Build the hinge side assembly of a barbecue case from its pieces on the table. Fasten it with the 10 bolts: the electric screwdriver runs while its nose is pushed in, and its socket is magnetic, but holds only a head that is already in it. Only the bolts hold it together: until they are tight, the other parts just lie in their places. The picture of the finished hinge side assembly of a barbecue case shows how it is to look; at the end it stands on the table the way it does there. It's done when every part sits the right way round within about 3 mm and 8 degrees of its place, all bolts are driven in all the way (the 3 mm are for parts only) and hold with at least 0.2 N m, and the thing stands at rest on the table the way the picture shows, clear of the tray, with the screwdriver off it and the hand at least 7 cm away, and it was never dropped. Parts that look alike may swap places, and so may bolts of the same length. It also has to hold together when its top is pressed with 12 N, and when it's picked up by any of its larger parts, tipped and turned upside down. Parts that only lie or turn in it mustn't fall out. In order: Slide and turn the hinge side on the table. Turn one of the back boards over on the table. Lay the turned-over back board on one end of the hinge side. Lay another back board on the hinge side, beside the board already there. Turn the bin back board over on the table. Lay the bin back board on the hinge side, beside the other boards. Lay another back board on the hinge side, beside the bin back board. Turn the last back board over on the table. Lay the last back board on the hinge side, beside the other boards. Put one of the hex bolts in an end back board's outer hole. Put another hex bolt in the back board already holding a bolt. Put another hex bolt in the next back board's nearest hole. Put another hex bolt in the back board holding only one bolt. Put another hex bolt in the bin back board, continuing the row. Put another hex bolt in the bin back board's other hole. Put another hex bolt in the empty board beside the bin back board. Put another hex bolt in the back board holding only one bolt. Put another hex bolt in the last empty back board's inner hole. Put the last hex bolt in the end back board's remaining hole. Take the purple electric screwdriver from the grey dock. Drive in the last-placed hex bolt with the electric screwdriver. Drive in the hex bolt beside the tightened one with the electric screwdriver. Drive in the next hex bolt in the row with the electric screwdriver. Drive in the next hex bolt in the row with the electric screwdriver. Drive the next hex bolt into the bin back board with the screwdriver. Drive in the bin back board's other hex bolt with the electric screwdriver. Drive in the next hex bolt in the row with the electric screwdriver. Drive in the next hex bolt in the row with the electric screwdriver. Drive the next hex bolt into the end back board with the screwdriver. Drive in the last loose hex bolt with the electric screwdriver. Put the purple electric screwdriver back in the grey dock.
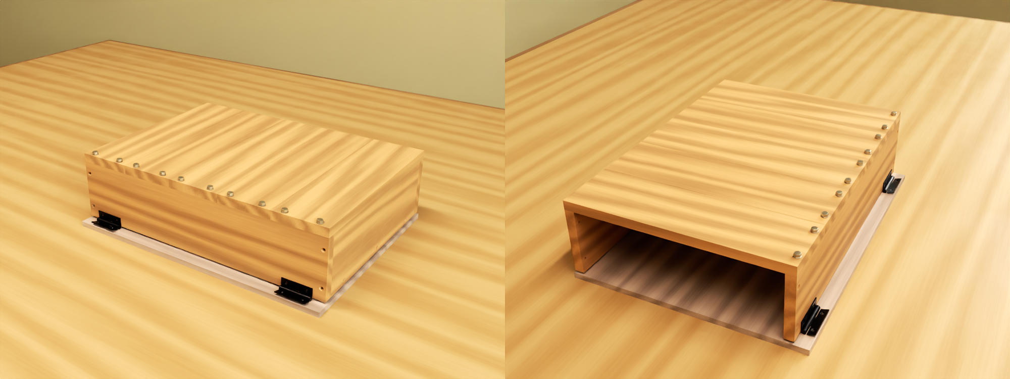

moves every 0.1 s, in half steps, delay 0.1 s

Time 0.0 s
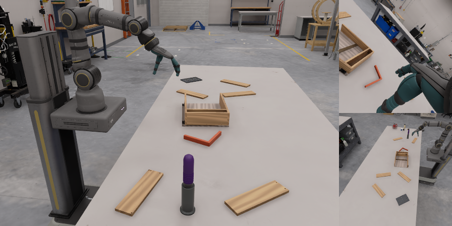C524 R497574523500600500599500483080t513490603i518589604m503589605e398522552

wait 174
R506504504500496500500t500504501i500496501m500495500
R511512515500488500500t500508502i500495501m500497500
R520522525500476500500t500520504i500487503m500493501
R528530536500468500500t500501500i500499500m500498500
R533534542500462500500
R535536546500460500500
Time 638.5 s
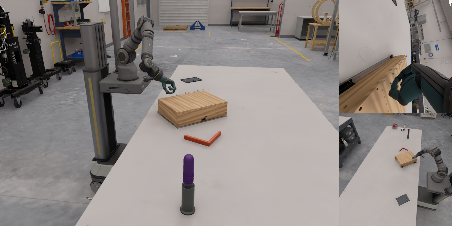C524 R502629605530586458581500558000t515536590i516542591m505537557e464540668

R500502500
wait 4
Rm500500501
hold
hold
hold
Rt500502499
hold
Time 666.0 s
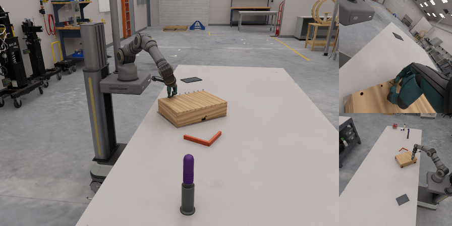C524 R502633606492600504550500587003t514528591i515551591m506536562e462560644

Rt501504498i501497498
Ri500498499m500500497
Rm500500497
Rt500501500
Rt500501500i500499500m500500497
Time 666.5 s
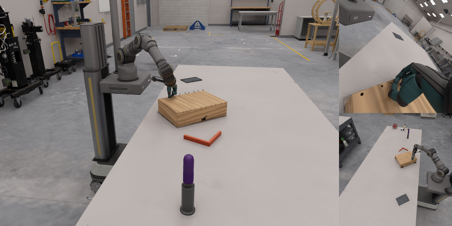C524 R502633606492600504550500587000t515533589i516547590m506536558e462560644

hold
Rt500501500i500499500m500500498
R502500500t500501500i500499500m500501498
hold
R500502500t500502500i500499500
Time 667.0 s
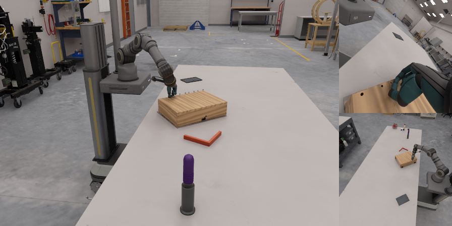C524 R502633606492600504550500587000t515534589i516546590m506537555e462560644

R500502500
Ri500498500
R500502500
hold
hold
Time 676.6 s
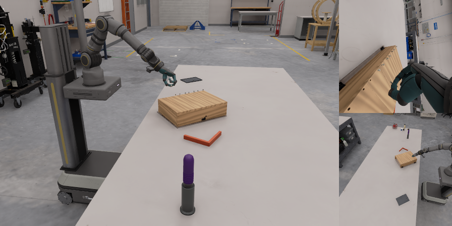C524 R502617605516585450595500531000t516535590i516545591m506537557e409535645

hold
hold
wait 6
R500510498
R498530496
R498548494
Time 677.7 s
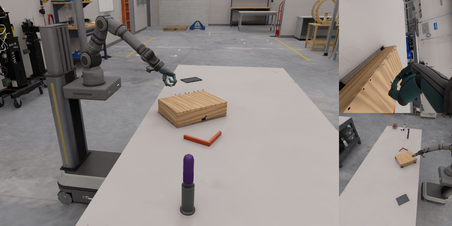C524 R502617604516585450595500531000t515535590i516546591m506537557e409535645

R498556494
R498552496
R498544500
R500530500
R500516500
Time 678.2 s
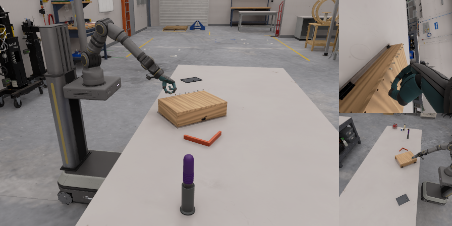C524 R501628604516585450595500531000t515535590i516546591m506537557e410540636

hold
hold
hold
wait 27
R500502502500498502500t500501499i500500501m500500501
R502506504500496502500
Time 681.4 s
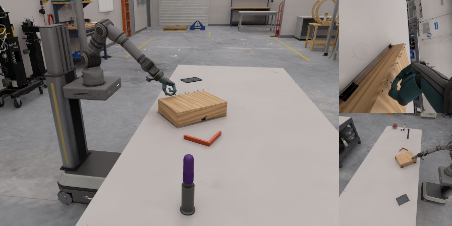C524 R501630604516585450595500531000t515535590i516546591m506537557e410541634

R502508504
R500508502500498502500m500500501
R500506500i500499499
R500504502t499500500
R500504502m500500501
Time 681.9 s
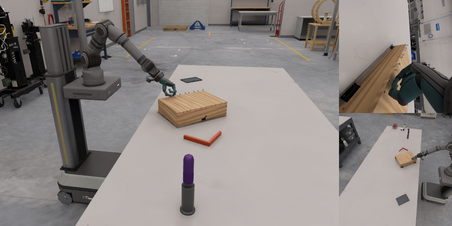C524 R501632604516585450594502533000t515536589i516546592m506537559e411541634

hold
Rt500500501
hold
R500500502
hold
R500500502498500498500
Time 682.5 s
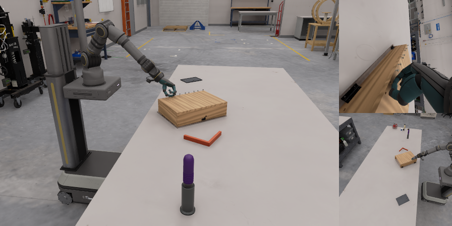C524 R501632605516585450594502533000t515536590i516546592m506537560e411542634

R500500500494500498500
R498502500488500495500
R500500502482500495500
R498498502478500493500
R500498502474500492500
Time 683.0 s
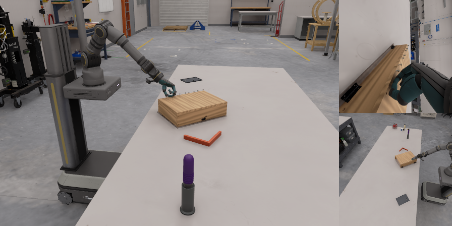C524 R501632605518582445594501533000t515536590i516546592m506537560e410542632

R498498502475500490500e495508484
R500500502475500490500
R500500504475500490500
R500500504473500490500
R500500504473500490500
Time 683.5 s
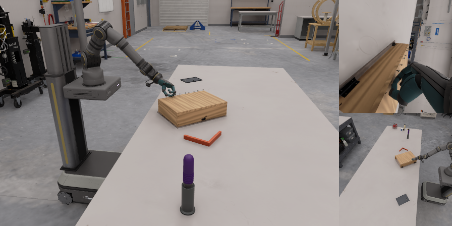C524 R501632605523568431595502532000t515536590i516546592m506537560e409543629

R498500504475500490500
R498500502474500492500
R500500504474500492500
R500500502473500490500
R500502502473500490500
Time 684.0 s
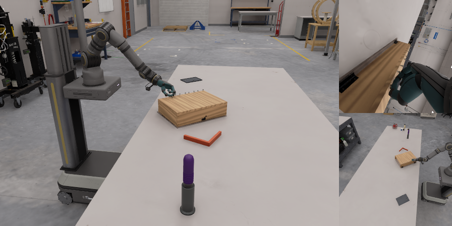C524 R501631605527551418595502532000t515536590i516546592m506537560e412545630

R498504502475500490500e518522495
R500502502474500492500
R500502502474500492500
R500502502476500492500
R500502504480500493500
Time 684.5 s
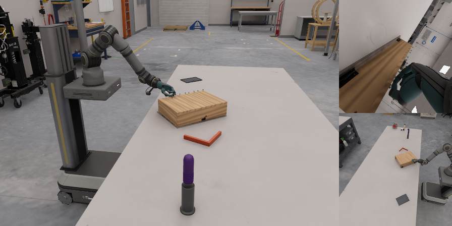C524 R501631605530531410595502532000t515536590i516546592m506537560e416550630

R498502502482500493500
R500500502486500495500
R500500500490500497500
hold
hold
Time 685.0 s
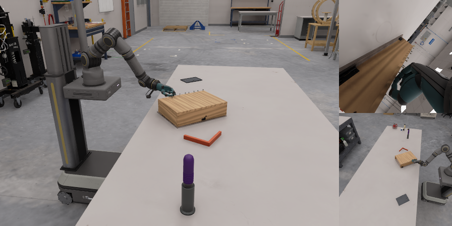C524 R501631606531518407595502532000t515536590i516546592m506537560e420553630

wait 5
Rt500499500m500500501
Rt500498500i500501500
Rt500496500m500500502
Rt500498500
Rt500494500i499505500m500500502
hold
hold
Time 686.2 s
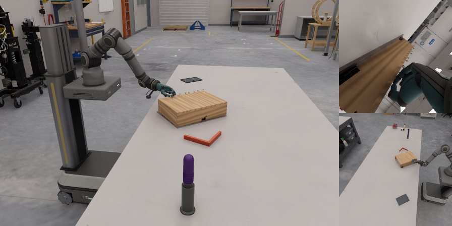C524 R501631605531517406595502532000t515532590i515548592m506537562e420553630

hold
R498496506504500500500
R495492514512500503500
R495486516522502505500
R497484508531502510500
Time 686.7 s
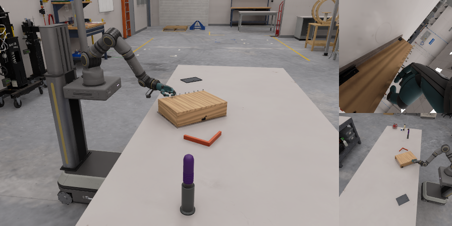C524 R501631607531520407595502532003t515528590i515551592m506537562e419552630

R500482500535502512500e460462497
R502482496537500512500
R502484494537500510500
R502484494539500511500
R500484494537500510500
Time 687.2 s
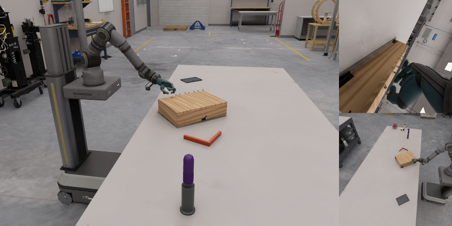C524 R500628608527546415595501531004t515528590i515551592m506537562e412544631

R500484496533500510500
R502488496524500508500
hold
hold
R500500500
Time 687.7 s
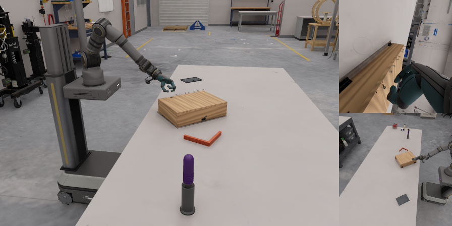C524 R500626607524565428595500531004t515528590i515551592m506537562e407540632

hold
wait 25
R502496498504500502500
R505488492510502503500
R509480487518504505500
R513482481528506508500
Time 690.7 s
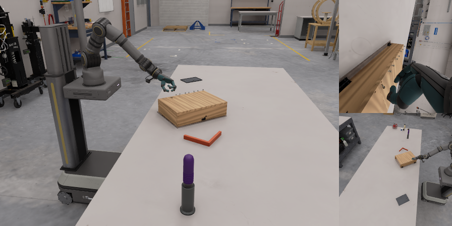C524 R501625607522568430595500531004t515528590i515551592m506537562e407539633

R518490477533506510500
R519496479534506508500
R517498481530506506500
R519490483526506504500
R523484479530506504500
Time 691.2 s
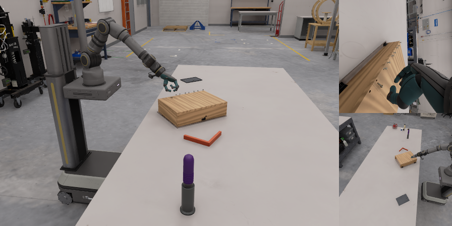C524 R504624603515584447597499526004t515528590i515551592m506537562e412538641

R524486473536506506500
R520492467539508511500
R520496467539508513500
R520494469539508513500
R520496471537508510500
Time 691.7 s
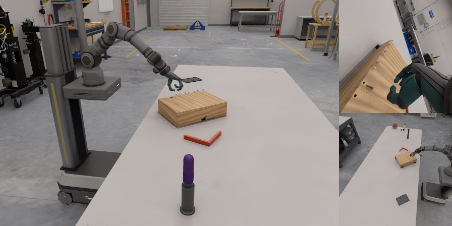C524 R509622598507596472598499520004t515528590i515551592m506537562e423545647

R518496475534508508500
R515498479530506506500
R513498483526504506500
R511498485520504503500
R507498490512502503500
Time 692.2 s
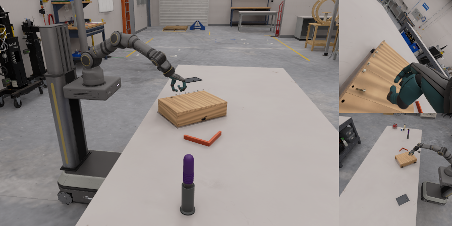C524 R513621594500600496599500515004t515528590i515551592m506537562e429557639

R502498496506502500500
hold
hold
hold
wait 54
R496498500500496500500
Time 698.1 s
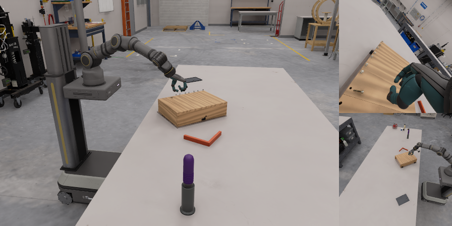C524 R513621593500600500599500514004t515528590i515551592m506537562e429561636

R492494503502490500500
R485496509504482502500
R479504513506474502500
R475514516508468503500
R473518516508466503500
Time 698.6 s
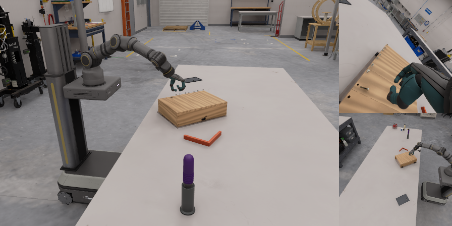C524 R510621595498600503596501526004t515528590i515551592m506537562e429561635

R473520516508468503500
R477518515506470502500
R481518513506476502500
R485520509504482502500
R490520505504488502500
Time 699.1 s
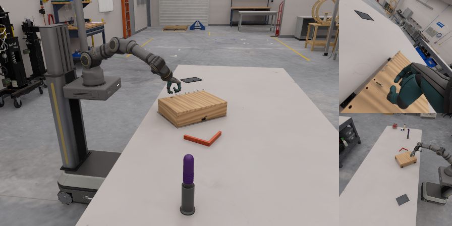C524 R505625599496600507588500548004t515528590i515551592m506537562e428564631

hold
R500504502500498500500
hold
hold
hold
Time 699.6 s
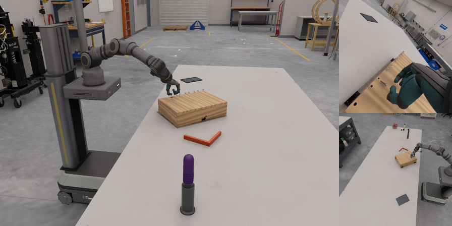C524 R504627599495600507586500551004t515528590i515551592m506537562e428566630

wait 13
R496506506
R489516515500498500500
R487524519e503482518
R489524515
R493520508
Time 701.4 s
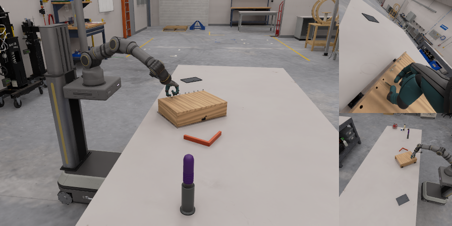C524 R502630602495600507586500552004t515528590i515551592m506537562e428563632

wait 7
R500500500
hold
R500502500
R500502500
R500502500
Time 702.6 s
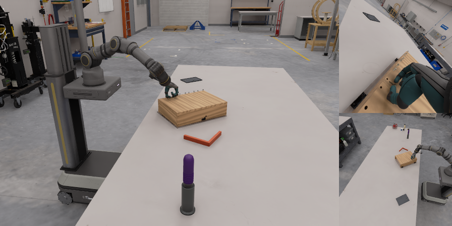C524 R502632602495600507586501552004t515528590i515551592m506537562e429563633

R500502500t500501500i500499500
Rt500504499i500497499m500500498
Rm500500497
R500500500t500504499i500497499
Ri500498499m500500497
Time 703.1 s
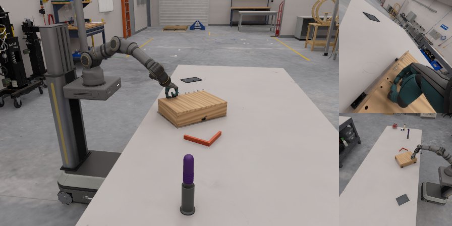C524 R502633603495600507586501552000t515531589i515549591m506537560e429563633

Ri500498499m500500497
Rt500502499
Rt500502500i500498500m500500497
hold
Rm500500498
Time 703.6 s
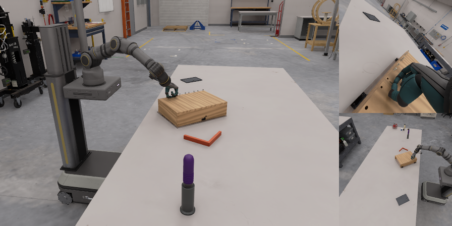C524 R502633603495600507586501552000t515534589i516546590m506537556e429563633

R500500500t500502500i500498500m500501498
hold
R500502500
Rt500502499i500498499
hold
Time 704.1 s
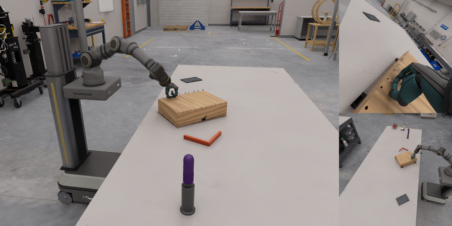C524 R502633603495600507586500552000t515534589i516546591m506538554e429563633

hold
hold
hold
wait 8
Re469494458
hold
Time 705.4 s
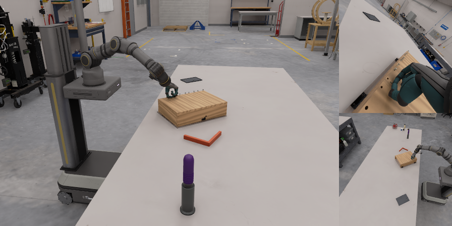C524 R502633603495600507586500552000t515534589i516546591m506538554e429563633

R500494498
R502490500
R502484500
R500480500
R500476500
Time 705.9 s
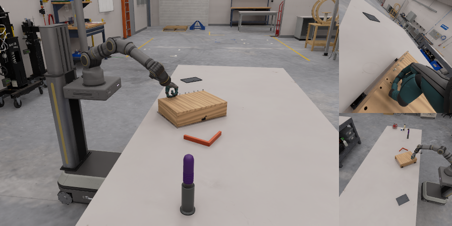C524 R502632603495600507586501552000t515535589i516546591m506538554e425562628

R500476500i501497499
R500482500
hold
hold
Rt501503499
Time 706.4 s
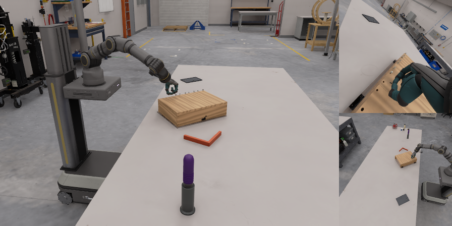C524 R502628603495600507586501552000t515534589i516545591m506538554e424560628

hold
hold
hold
Ri500497498
hold
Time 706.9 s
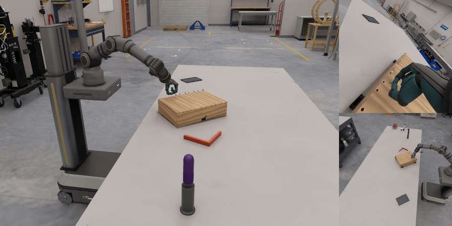C524 R502628603495600507586500552000t515535590i516545591m506538554e424560628

hold
hold
hold
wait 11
R500482500496502498500t501502499
R498458502488504493500i500498499m500499501
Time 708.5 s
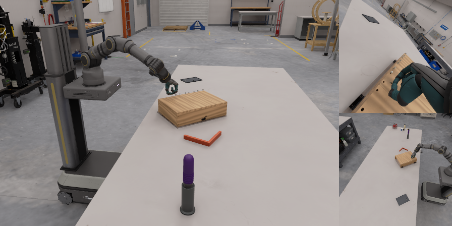C524 R502628603495600507586500552000t515534590i516545591m506538554e424560628

R498440504479508489500t500501500
R495440508471512486500t500501500m500499502
R495454508465514484500i500499499
R495472508463514484500m500500502
R495490508463514484500
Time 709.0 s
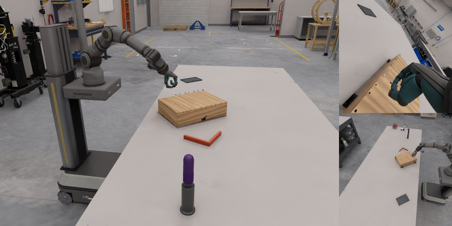C524 R502618603503600491589501546000t515534590i516545591m506537556e418547635

R498504506463514484500
R498518506465512484500
R498532506467512484500
R498544506471510486500m500500501
R498554506475508488500
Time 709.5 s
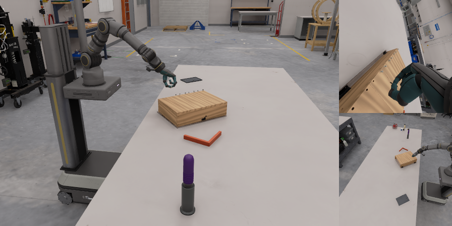C524 R502619604513592463593501536000t515534590i516545591m506537557e412538642

R498552504482506493500
R498544500
R498528500
hold
R500504500
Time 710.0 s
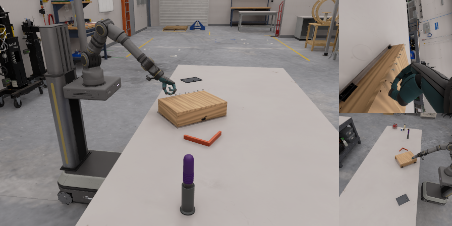C524 R501629604516586451595500532000t515535590i516545591m506537558e410540635

hold
hold
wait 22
Ri500499500
R500502500504502502500
R500502500514502505500
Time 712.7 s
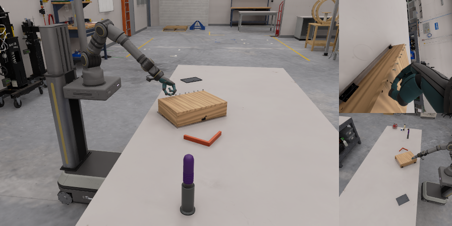C524 R501630604516586451595500532000t515535590i516545591m506537558e410541634

R500502498524500508500m500500501
R500502498527500510500
R500504498524500508500
R500504498m500500501
R500504498
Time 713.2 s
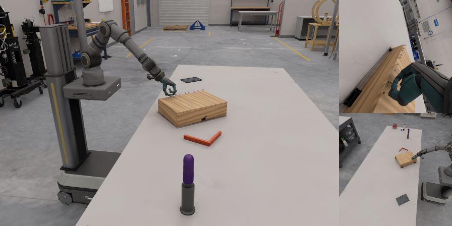C524 R501631605511593466595500531000t515535590i516545591m506537558e414542638

R500504500
hold
R498504500m499500501
hold
R498502502
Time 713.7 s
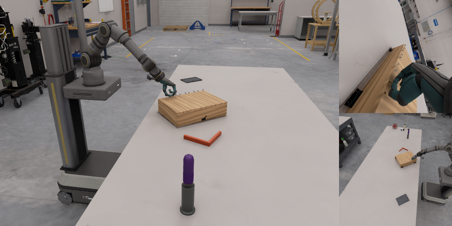C524 R501632605511594467595500531000t515535590i516545591m505537559e415542638

R500500502
hold
R500500500498500500500
R500500500494500500500
R500498502490500497500
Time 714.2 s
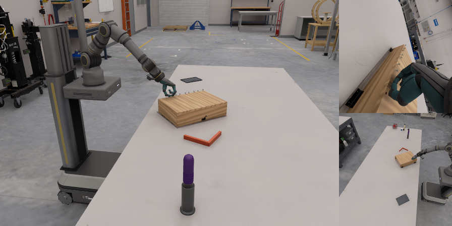C524 R501632605511593466595500531000t515535590i516545591m505537560e415542638

R500498502484500495500
R500500502480500493500
R498500502476500492500
R498500504474500492500
R498500504475500490500e466514442
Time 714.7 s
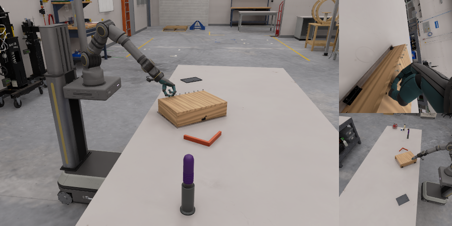C524 R501632605515587453595501531000t515535590i516545591m505537560e412541635

R500498504475500490500
R500498502475500490500
R500498504473500490500e488518471
R500500504473500490500
R500500502475500490500
